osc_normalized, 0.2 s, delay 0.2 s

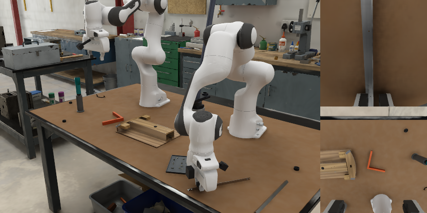R 504 -293 392, 0 0 -100, 0 -100 0, 80. L 631 516 18, 0 -1 -100, 49 87 -1, 14. Camera 1456 1135 686, -67 -67 -33, -70 71 -1

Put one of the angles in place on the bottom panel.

[0.000, 0.001, 0.000, 0.000, 0.000, 0.000, -1.00, 0.001, 0.008, -0.001, 0.000, 0.000, 0.000, 0.99]
